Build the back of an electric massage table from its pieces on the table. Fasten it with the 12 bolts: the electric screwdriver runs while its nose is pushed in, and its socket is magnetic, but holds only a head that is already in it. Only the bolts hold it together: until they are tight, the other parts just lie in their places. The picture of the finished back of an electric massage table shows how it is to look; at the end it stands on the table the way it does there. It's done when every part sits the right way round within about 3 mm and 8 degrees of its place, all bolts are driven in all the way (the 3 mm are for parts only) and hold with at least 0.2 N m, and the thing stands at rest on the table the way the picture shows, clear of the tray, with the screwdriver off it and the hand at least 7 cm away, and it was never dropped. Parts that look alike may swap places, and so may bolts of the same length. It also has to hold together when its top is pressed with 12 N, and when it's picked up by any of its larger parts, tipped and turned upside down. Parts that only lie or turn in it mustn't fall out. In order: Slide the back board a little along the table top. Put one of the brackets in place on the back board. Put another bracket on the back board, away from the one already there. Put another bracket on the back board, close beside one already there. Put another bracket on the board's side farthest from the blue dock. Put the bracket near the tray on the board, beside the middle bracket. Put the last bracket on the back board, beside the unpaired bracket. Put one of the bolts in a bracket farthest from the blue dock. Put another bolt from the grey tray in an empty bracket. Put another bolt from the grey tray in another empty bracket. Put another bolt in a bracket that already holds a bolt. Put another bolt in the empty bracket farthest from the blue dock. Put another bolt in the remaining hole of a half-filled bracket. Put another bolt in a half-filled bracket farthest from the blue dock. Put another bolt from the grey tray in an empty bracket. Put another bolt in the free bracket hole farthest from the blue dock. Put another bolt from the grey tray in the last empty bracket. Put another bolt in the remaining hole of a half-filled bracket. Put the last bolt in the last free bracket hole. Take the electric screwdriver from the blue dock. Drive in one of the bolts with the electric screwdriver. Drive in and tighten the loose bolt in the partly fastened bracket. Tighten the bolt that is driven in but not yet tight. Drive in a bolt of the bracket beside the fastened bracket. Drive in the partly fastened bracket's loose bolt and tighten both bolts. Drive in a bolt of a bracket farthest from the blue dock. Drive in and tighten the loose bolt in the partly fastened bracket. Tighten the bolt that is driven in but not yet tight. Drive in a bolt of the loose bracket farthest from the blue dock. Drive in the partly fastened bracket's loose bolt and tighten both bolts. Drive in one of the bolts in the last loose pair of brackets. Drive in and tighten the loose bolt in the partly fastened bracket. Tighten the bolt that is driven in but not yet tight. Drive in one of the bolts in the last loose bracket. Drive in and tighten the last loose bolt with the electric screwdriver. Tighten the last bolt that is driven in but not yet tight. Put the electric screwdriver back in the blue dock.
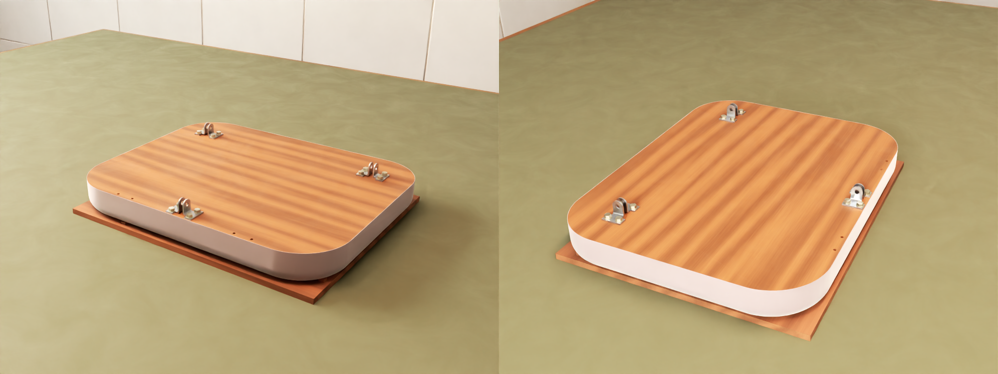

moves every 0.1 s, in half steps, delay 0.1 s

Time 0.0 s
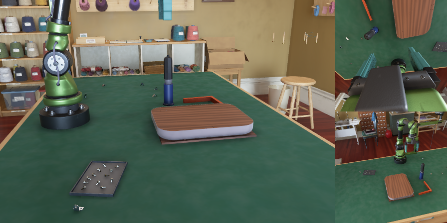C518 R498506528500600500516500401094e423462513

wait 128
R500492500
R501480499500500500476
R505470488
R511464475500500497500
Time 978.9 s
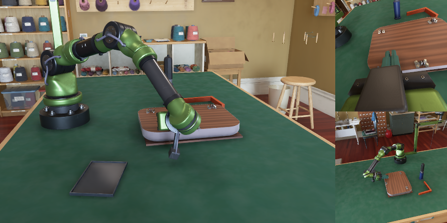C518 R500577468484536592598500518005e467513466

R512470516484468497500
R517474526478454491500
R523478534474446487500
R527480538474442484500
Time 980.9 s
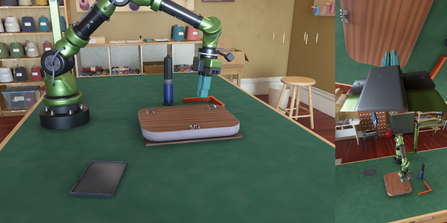C518 R530570506492599494437500577005e463484502

R521514513516458485500
R516518509515464489500
R512520505512474492500
R507520504508482494500
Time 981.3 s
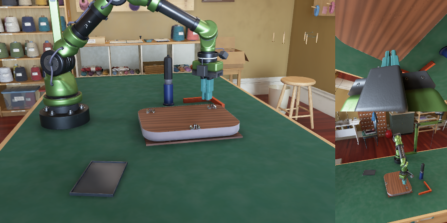C518 R534574508503600504417500556005e462485497

R504516501504490496500
R500510500
hold
R500500500
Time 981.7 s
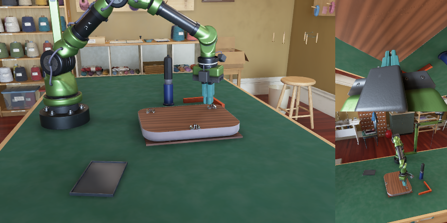C518 R535576509505600507414500551005e463485496

hold
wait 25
R500502500
R500506500
R500508500
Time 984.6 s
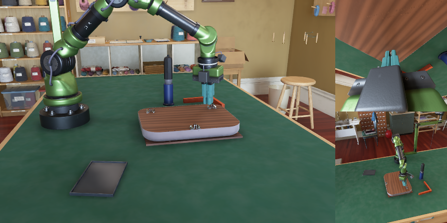C518 R535577509505600507414500551005e463485496

R503510500
R503510500
R500508500
R497506500
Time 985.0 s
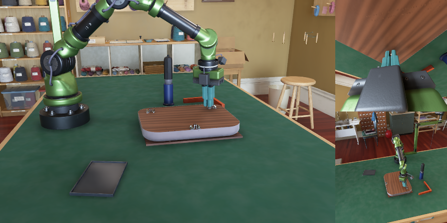C518 R535579509505600507414500551005e464486496

R497506500
R500506500
hold
hold
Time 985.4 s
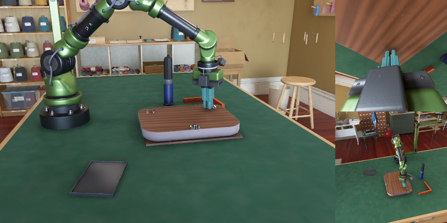C518 R535580509505600507414500551005e464486496

R500502500
hold
R500502500
R500502500
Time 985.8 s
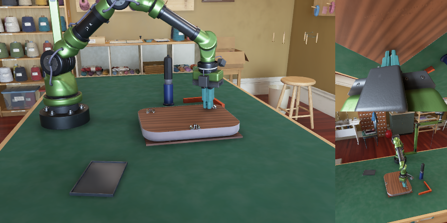C518 R535580509505600507414500551005e464487496

hold
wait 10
R499502501
R499504501
R500504500
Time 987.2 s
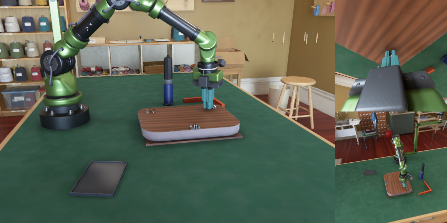C518 R535581509505600507414501551005e464487496

hold
R500504500
R499504499
hold
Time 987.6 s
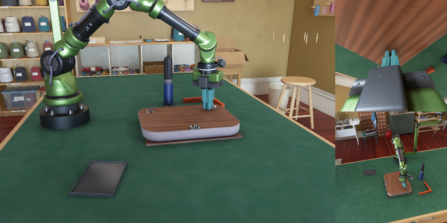C518 R535581509505600507414500551005e464487496

hold
R500504500
hold
hold
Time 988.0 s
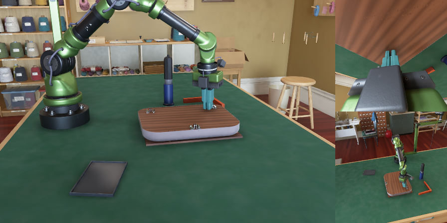C518 R535581509505600507414500551005e464487496

hold
hold
R500504500501500501509
R500502500
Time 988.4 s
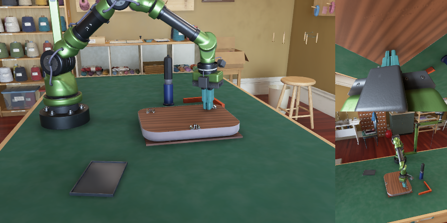C518 R535581509505600508414500551005e464487496

hold
R501500501
hold
hold
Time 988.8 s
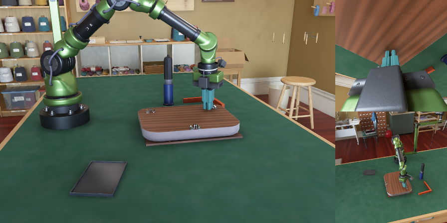C518 R535581509504600508414500551005e465487496

hold
hold
hold
hold
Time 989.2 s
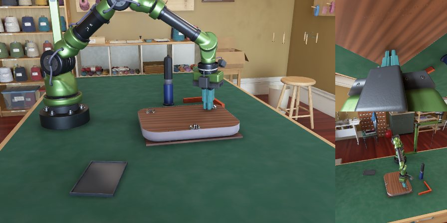C518 R535581509504600508414500551005e465487496

hold
R500500500500500500514
R500500500500500500506
hold
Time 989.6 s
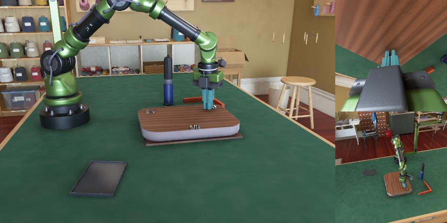C518 R535581509504600508414500551005e465487496

hold
hold
hold
hold
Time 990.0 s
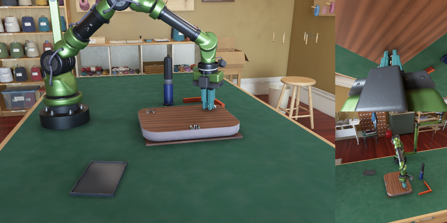C518 R535581509504600508414500551011e465487496

hold
hold
hold
hold
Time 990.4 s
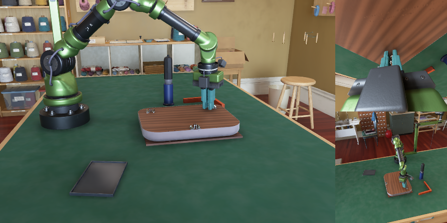C518 R535581509504600508414500551011e465487496

hold
hold
hold
hold
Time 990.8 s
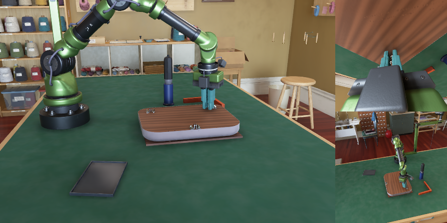C518 R535581509504600508414500551011e465487496

hold
hold
hold
hold
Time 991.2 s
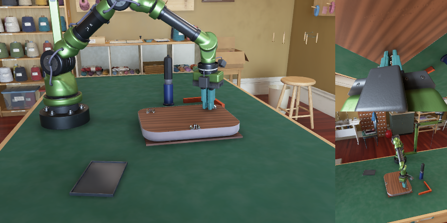C518 R535581509504600508414500551011e465487496

hold
hold
hold
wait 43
R500490500
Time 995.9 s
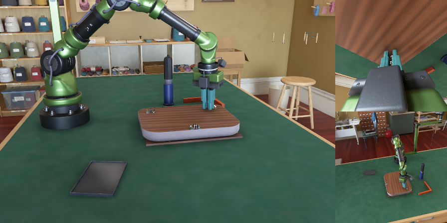C518 R535581509504600508414500551011e465487496

R500478500500500500540
R499462501499500499540
R494450503497500500540e482480500
R489432506494500503540
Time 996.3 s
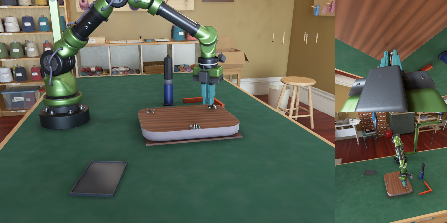C518 R535573509504600507414500551017e462484496

R482418511492498506540
R477410525483496509527
R474414535474492514500
R470420543466476517500
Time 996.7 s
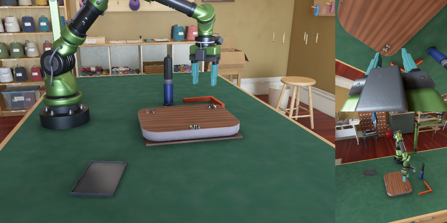C518 R530555514498600495412501548058e457478504

R464428546461458516500
R461440549461446513500
R463448550462440509500
R463452550466434505500
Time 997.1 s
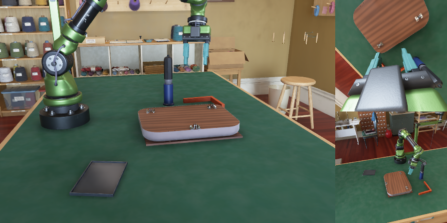C518 R522542524497594466401501513058e453475516

R460454550475432501500
R453458555489430501500
R448464561506434503500
R448472569527452511500
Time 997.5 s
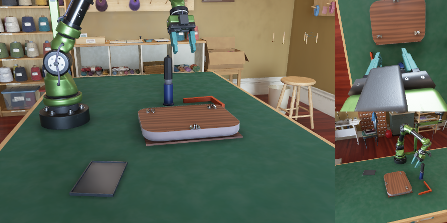C518 R513533536516591461407500462058e438467518

R450480573541472521500
R456490570545488525500
R461502564542496525500
R471516550532500518500e509502487
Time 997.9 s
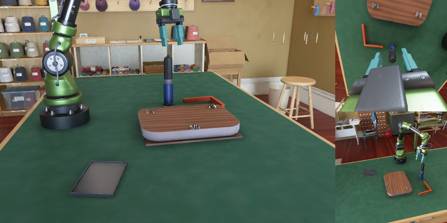C518 R503530551505599491414500450058e434465515

R482526535518502510500
R493528520509502505500
R499524510
R501516501
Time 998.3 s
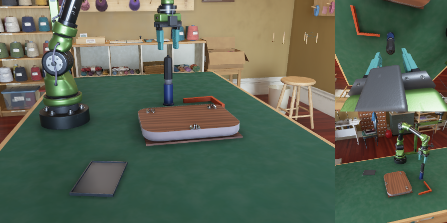C518 R501535556500600500413500450058e436466514

R500506500
hold
hold
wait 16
R500500500500502500500
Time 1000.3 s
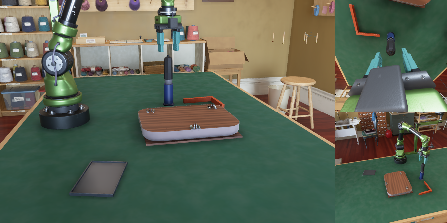C518 R501536556500600500413500450058e436466514

R500504503500506500500
R500508506500512500500
R500510506500516500500
R499510504500516500500
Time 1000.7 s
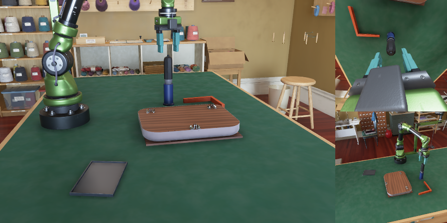C518 R501538557500600500410500457058e437466515

R497510506500514500500
R499510504500510500500
R500510503
R501514501
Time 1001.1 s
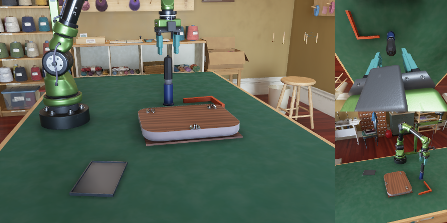C518 R500540557500600500407500464058e437466515

R500528500
R499542499
R499552499
R501554499
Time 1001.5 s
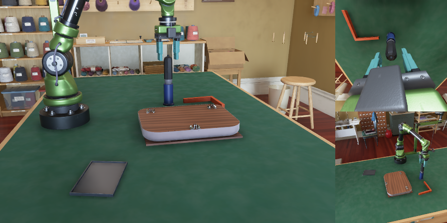C518 R500548557500600500407500464058e439467515

R501546499
R500538500
R499530501
R499524501
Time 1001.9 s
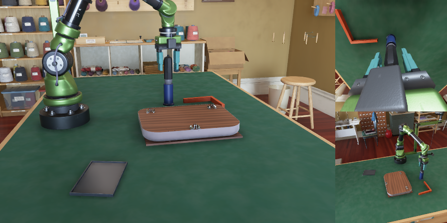C518 R500557557500600500407500464058e442469516

R500518503
R501514501
R500510500
R500508500
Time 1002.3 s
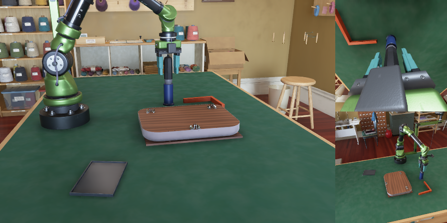C518 R500560557500600500407500464058e443469516

R500506500
R500504500
hold
hold
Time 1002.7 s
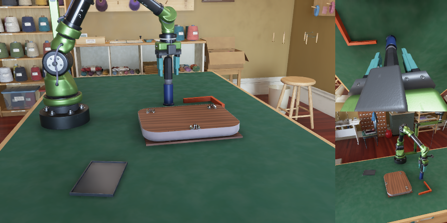C518 R500561558500600500407500464058e444470516

R500500500500500500460
R500500500500500500460
R500500500500500500460
R500500500500500500460
R500500500500500500460
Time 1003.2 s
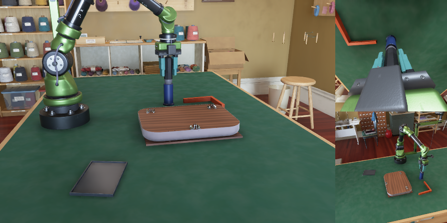C518 R500561558500600500407500464032e444470516

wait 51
R500498500
R501484499
R503466497
R504442498
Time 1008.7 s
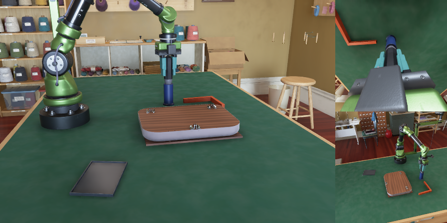C518 R500559557500600500407500464032e443469516

R504426501
R501410501
R500400497500498500500
R495412476500482500500
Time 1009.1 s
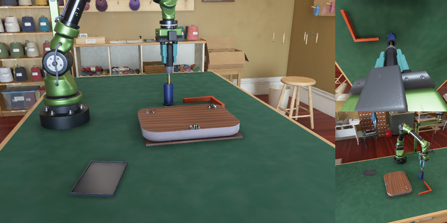C518 R501542557500600500407500464032e437466516

R489434450500462500500
R485460427500452500500
R483480415499450501500
R481492405499450501500
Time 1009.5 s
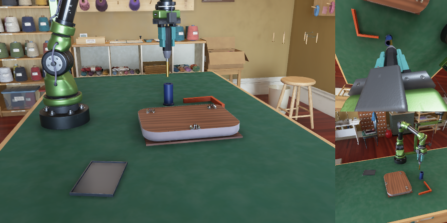C518 R498530545500600500420500440032e427463512

R479496401500450500500
R479502401500450500500
R481508405499452501500
R481514410497454500500
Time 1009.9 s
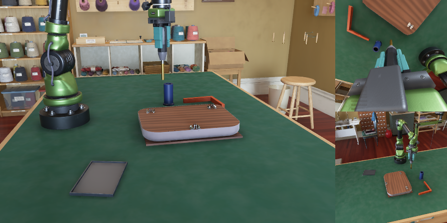C518 R494530525500600501447501415032e418461510

R482518419499456499500
R484522431500458500500
R487524443499464501500
R491526459499470501500
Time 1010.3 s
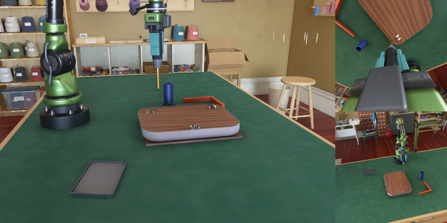C518 R490535508500600500476500403032e414460509

R493528472500478500500
R495528485500486500500
R497522494500492500500
R497512500
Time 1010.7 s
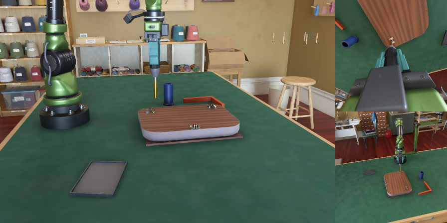C518 R489541503500600500490500400032e415461509

hold
R500498500
hold
hold
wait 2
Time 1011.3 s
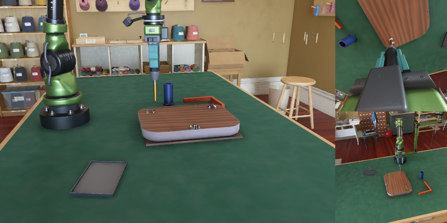C518 R489542503500600500491500400032e415461509

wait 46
R500500500
R499510499
R496520499
R494524497
R494524497
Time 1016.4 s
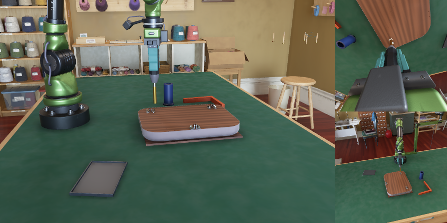C518 R488546503500600500491500400032e416461508

R497516497
R497510497
R499506499
R500506500
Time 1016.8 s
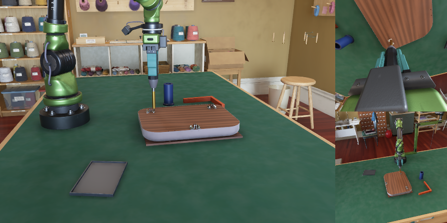C518 R488549502500600500491500400032e416461508

R499504501
R499504501
R499502501
R500502500
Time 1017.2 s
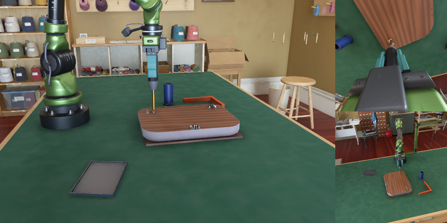C518 R487550502500600500491500400032e417461508

hold
R500500500
R499500499
hold
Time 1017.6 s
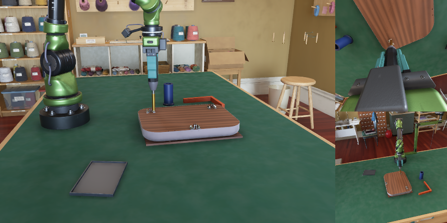C518 R487551502500600500491500400032e417461508

R500500500
hold
hold
hold
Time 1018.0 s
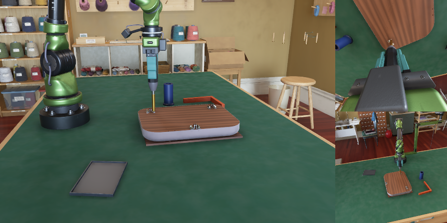C518 R487551502500600500491500400032e417461508

hold
hold
hold
hold
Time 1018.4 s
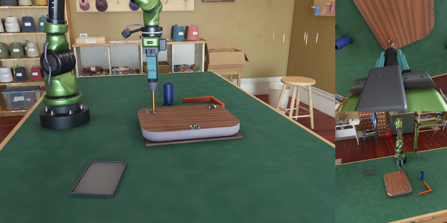C518 R487551502500600500491500400032e417461508

hold
hold
R501498499
hold
